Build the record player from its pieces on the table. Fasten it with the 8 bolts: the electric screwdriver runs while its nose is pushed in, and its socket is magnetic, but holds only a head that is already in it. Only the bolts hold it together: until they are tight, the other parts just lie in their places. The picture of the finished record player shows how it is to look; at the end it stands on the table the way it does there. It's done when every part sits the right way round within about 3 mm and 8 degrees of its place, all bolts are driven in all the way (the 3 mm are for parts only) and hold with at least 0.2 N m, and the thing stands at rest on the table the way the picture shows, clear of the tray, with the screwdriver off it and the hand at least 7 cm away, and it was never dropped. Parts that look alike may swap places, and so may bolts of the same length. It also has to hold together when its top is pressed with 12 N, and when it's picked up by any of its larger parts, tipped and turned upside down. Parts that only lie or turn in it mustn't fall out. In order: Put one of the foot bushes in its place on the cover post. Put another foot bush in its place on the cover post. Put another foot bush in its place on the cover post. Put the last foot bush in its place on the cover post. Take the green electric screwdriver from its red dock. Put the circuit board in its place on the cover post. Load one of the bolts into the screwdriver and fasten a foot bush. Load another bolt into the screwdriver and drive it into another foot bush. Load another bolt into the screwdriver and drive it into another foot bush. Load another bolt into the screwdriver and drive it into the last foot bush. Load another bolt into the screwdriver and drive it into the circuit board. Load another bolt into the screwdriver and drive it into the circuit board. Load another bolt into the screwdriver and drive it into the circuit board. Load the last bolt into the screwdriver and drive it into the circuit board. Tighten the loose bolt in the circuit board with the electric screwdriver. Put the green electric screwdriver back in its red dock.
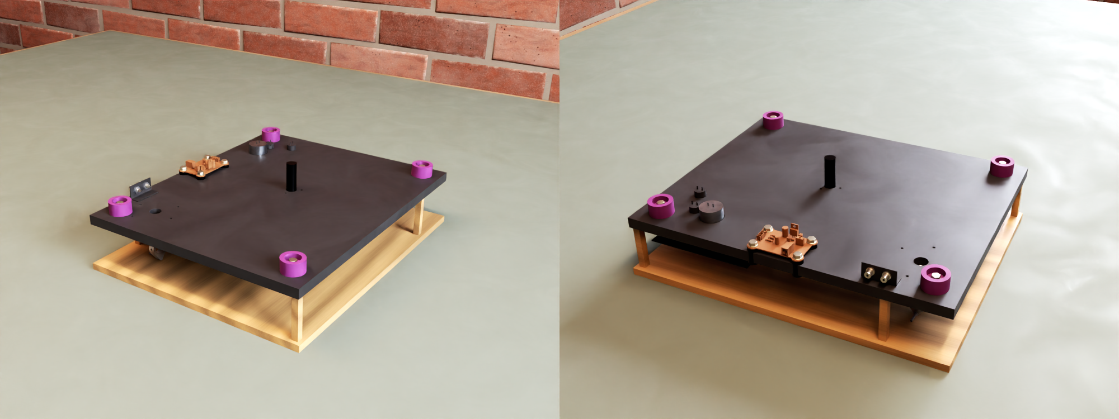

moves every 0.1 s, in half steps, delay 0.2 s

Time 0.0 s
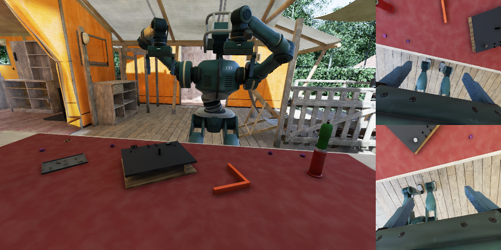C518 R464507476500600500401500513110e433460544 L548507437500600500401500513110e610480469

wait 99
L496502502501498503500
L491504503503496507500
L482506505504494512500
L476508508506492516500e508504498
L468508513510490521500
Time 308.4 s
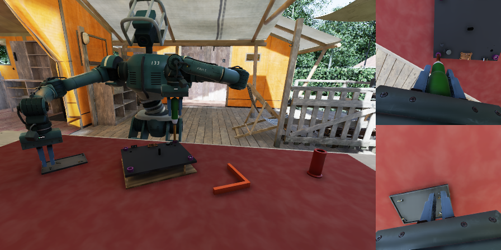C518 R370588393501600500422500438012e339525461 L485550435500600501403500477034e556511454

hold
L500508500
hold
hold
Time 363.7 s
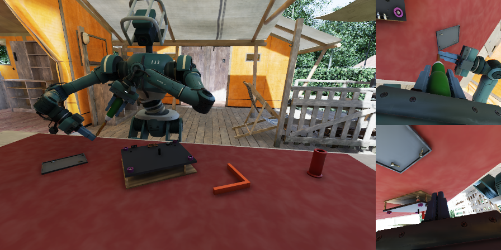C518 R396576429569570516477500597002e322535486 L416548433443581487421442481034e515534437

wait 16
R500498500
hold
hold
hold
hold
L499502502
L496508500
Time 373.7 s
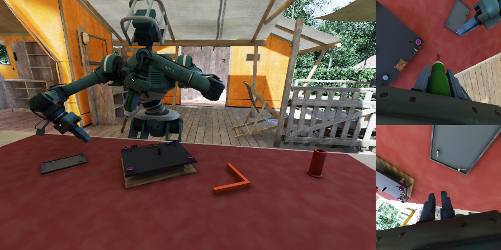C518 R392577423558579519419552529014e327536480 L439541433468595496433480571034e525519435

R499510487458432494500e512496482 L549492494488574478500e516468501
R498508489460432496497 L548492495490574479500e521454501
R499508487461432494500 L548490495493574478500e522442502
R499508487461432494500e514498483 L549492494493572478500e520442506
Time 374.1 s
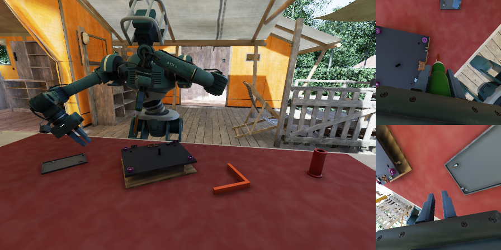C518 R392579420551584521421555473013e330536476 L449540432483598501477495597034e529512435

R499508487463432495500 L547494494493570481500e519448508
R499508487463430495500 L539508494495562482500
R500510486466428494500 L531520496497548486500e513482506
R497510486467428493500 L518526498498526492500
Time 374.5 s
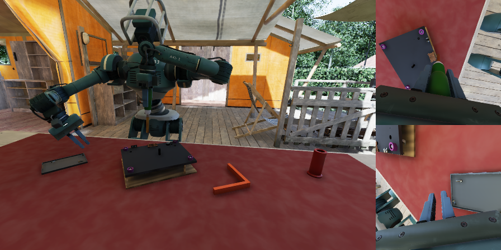C518 R392580417544587521449543426013e333535472 L458539431497600501525500597034e532502436

R499508487468430494500 L507518500e508490505
R499508487471428493500e512502482 L502512501
R499508487473426494500
R498504484471426493500
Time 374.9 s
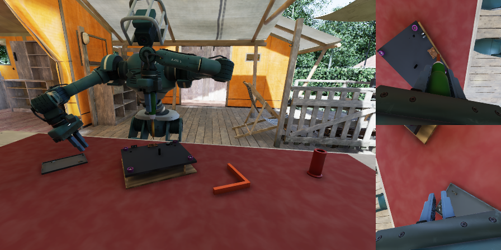C518 R392583415537590522496525403013e335536469 L461544431501600501536499593034e534501437

R498512489473428494500
R499508487474436495500
R499510490479448496500
R499518494488470497500
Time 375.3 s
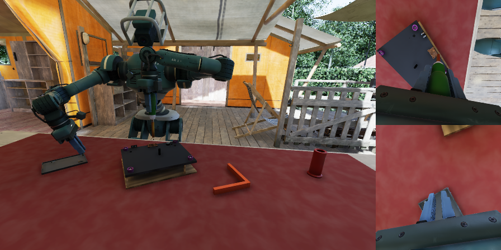C518 R392584412530593521545505411013e338535466 L461544431501600501536499593034e534500437

R499520497496486500500
R500512500
hold
R500500500
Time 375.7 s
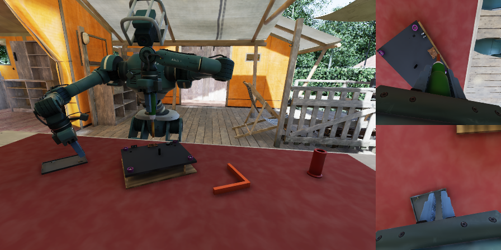C518 R392587411528594520558500419013e339536466 L461544431501600501536499593034e534500437

hold
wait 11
L501500498
L504502498
L508504495
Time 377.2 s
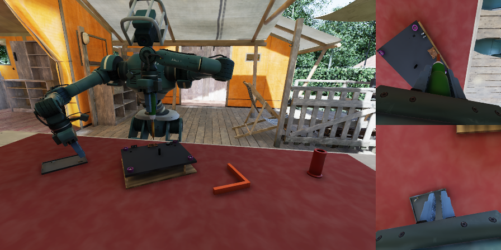C518 R392587411528594520558500418013e339536466 L461544431501600501536499593034e534501437

L509506497
L509506497
L507506497
L504508498
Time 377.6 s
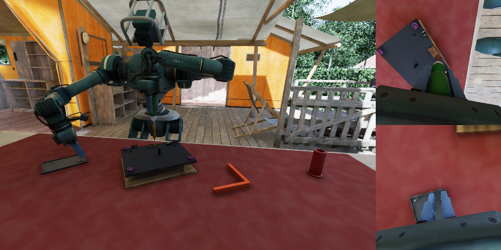C518 R392587411528594520558500418013e339536466 L463545430501600501536499593034e536501438

L503508499
L502506501
L500504500
L500504500
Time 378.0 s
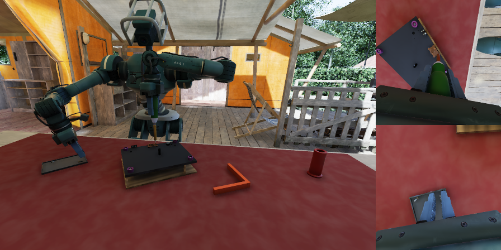C518 R392587411528594520558500418013e339536466 L463547429501600501536499593034e537502438

L499504502
L499504502
L500504500
L500506500
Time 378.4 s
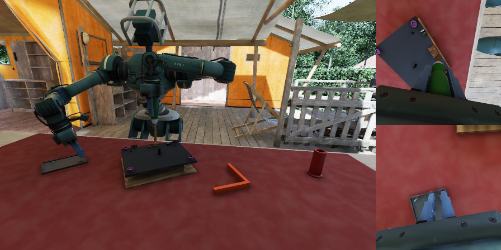C518 R392587411528594520558500418013e339536466 L463548430501600501536499593034e537503438

L500508500
L500508500
L500506500
L500498500
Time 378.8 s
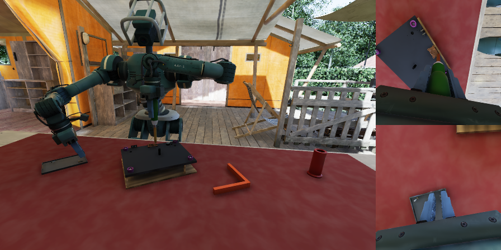C518 R392587411528594520558500418013e339536466 L463550430501600501536499593034e537504438

hold
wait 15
L500502500
L500508500
L500512500
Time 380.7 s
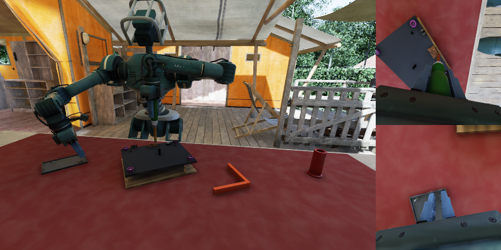C518 R392587411528594520558500418013e339536466 L463550430501600501536499593034e537504438

L500514500
hold
hold
hold
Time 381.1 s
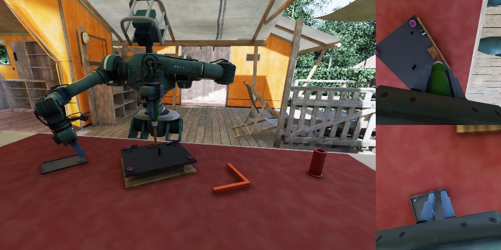C518 R392587411528594520558500418013e339536466 L463551430501600501536499593034e537504438

hold
hold
hold
hold
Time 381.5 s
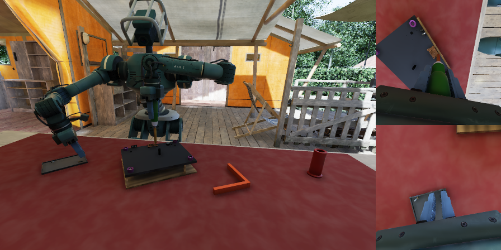C518 R392587411528594520558500418013e339536466 L463551430501600501536499593034e537504438

hold
hold
hold
hold
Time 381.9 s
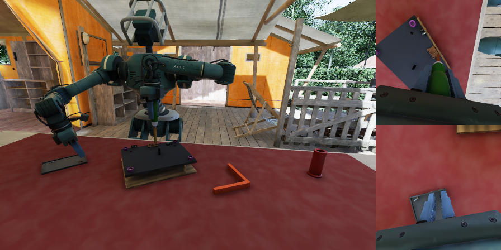C518 R392587411528594520558500418013e339536466 L463551430501600501536499593034e537504438

hold
hold
hold
hold
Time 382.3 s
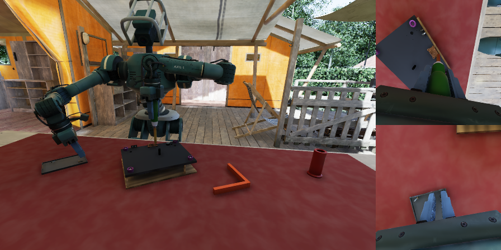C518 R392587411528594520558500418013e339536466 L463551430501600501536499593034e537504438

hold
hold
hold
hold
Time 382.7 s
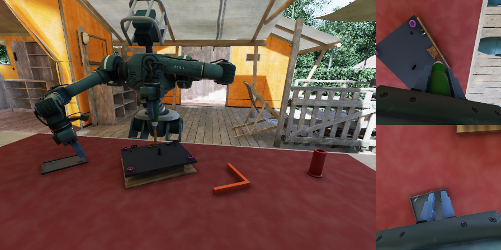C518 R392587411528594520558500418013e339536466 L463551430501600501536499593034e537504438

L502502501
L502498501
hold
hold
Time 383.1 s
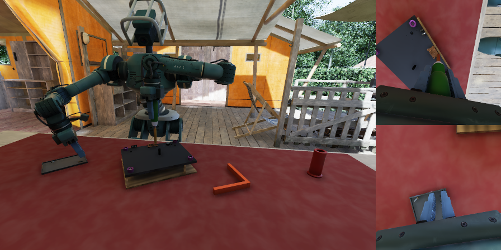C518 R392587411528594520558500418013e339536466 L463551430501600500536499593034e537504438

hold
hold
hold
hold
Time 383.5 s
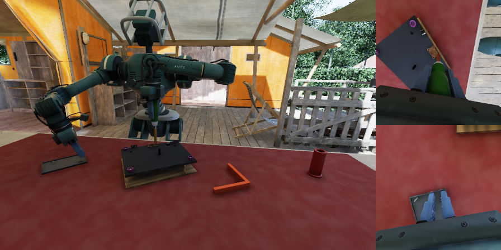C518 R392587411528594520558500418013e339536466 L463551430501600500536499593034e537504438

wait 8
L500500500
L500498500
L500496500
L500494500
hold
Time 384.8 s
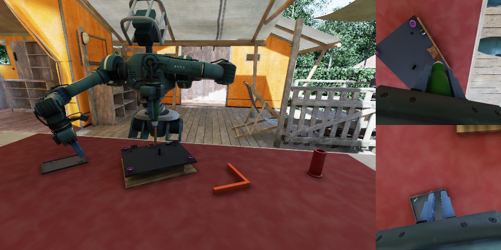C518 R392587411528594520558500418013e339536466 L463551430501600500536499593034e537504438

L500492500
hold
L500494500
L501496498
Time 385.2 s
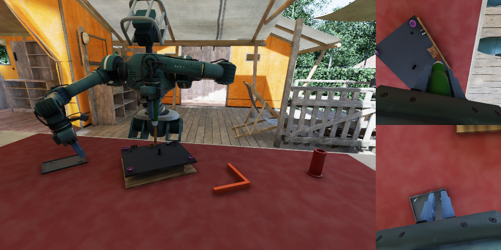C518 R392587411528594520558500418013e339536466 L463550430501600501536499593034e537504438

L500494500
L500494500
hold
hold
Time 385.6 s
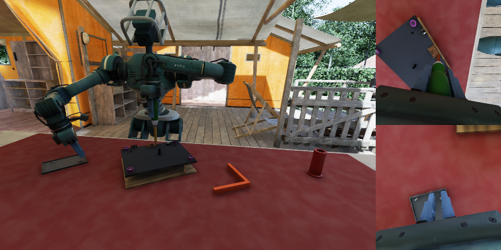C518 R392587411528594520558500418013e339536466 L463549430501600501536499593034e537504438

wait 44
R500500500500500500496
R500504500500498500500
R500508500500496500500
R500512500500494500500
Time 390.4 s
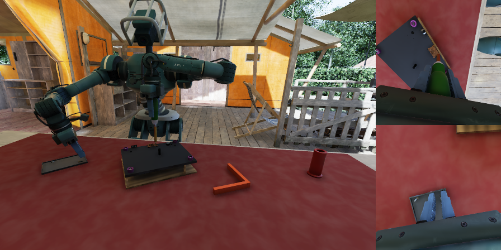C518 R392587411528594520558500418009e339536465 L463549429501600501536499593034e537504438

R498512499500494500500
R498512499
R500512500
R500512500
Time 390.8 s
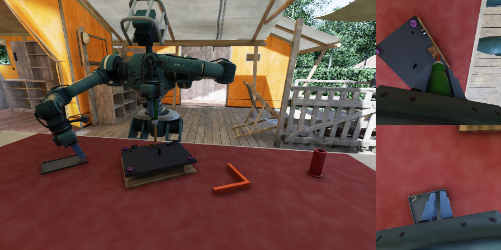C518 R392590411527594521561500421009e340536465 L463549429501600501536499593034e537504438

R500512500
R500510500
hold
hold
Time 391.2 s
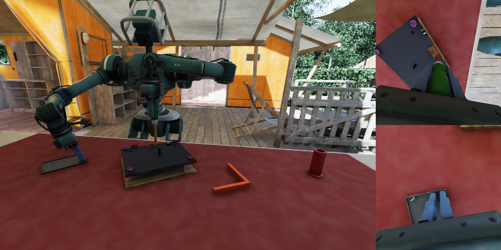C518 R392592411527594521561500421009e341537465 L463549429501600501536499593034e537504438

R500500500500500500503
R500500500500500500503
R500500500500500500495
hold
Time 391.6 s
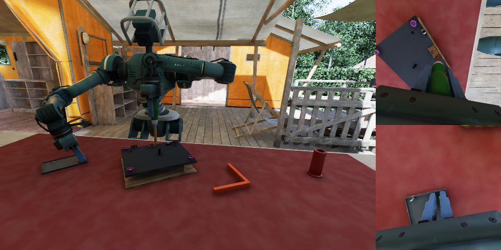C518 R392593411527594521561500421011e341537465 L463549429501600501536499593034e537504438

hold
hold
hold
R498500499499500502500
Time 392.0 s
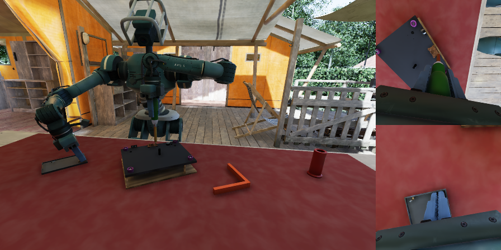C518 R392593411527594521561500421003e341537465 L463549429501600501536499593034e537504438

R497500498498500503500
R496500500492500509500
R496502500487500516500
R497502501483500522500
R498502499480500523505
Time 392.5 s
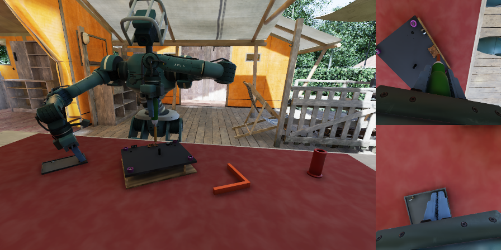C518 R391593411523596517561500421003e340537466 L463549429501600501536499593034e537504438

R500502500480500523500
R500502500482500524500
R502504501486500517500
R502506501
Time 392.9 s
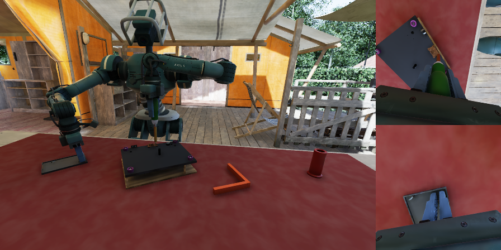C518 R391593411506600504561500421006e339536466 L463549429501600501536499593034e537504438

R500506500499500502500
R500504500
R500500500
hold
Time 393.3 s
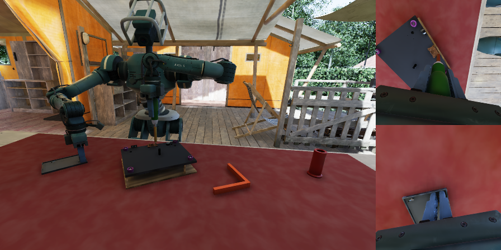C518 R391594411500600500561500421007e339536466 L463549430501600501536499593034e537504438

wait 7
R500500500500500500493
hold
hold
hold
hold
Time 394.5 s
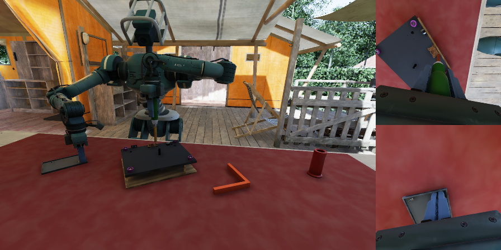C518 R391594411500600500561500421002e339536466 L463549429501600501536499593034e537504438

hold
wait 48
R500494500 L500492500
R501468503500506500500 L497468501500496500500
R501448503504518498500 L490448501501486503500
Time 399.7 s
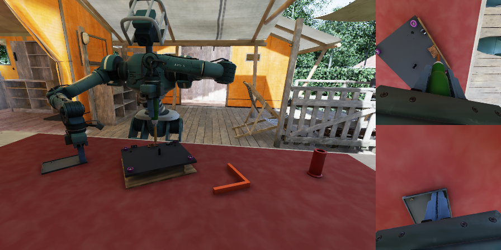C518 R391594411500600500561500421002e339536466 L463549429501600501536499593034e537503438

R502454508507544493500 L475454503504460512500
R505478515512566489500 L457476503506438520500
R505490518515578488500 L449492505506424523500
R504492517515578488500 L449496505507424522500
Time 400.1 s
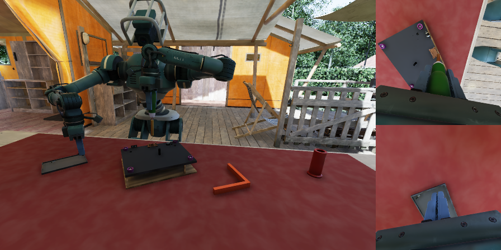C518 R392585412505600504536502407002e338535466 L458541430493600502511499599034e535501438

R502492516515580488500 L449498505509422523500e495502497
R503494514515580488500e484510521 L447498504509424523500
R506494513518580488500 L449498505511424524500e495504497
R505496515519578489500e487520520 L451500506515424524500
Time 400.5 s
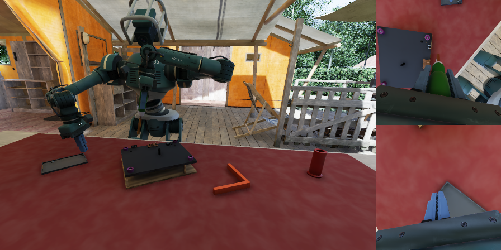C518 R392584415518598508481511403002e336536470 L447540431477597499458491590034e534502437

R506490513523576491500 L451494506520426525500e493504496
R506496516529576492500 L450500508526428526500
R505490515530576493500 L450494503528428527500
R504494517533574493500 L452498505530430527500
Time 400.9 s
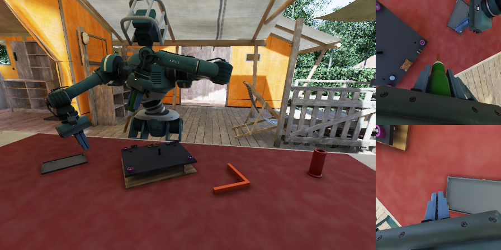C518 R393582418530595511433529431002e334539474 L437540432462592495421470553034e532504436

R505492515533574493500 L450496503529430528500
R506492513533574493500 L448500502528434527500e484516495
R506492513536572492500 L447512497524444522500
R505492515538572493500 L448526495520458517500
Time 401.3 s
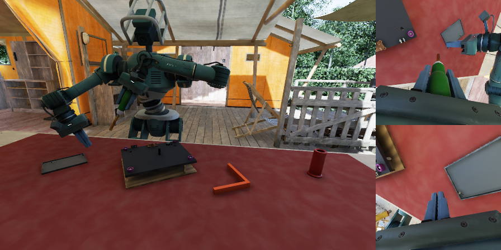C518 R394581421542590514412544483002e332541478 L426540432448585490415448503034e529508435

R503492514541570496500 L460532496511476509500
R503490514545568496500 L478524498504490505500
R503492514548566495500 L491510499
R505492515550564497500 L498502499
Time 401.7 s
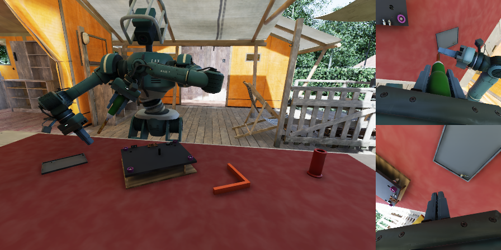C518 R395579425553584516420543541002e331543482 L418546431443581487421442481034e523513433

R505492515550562497500e487506513
R505492515550562497500 Le499496497
R504492512547558497500
R503492509540550497500
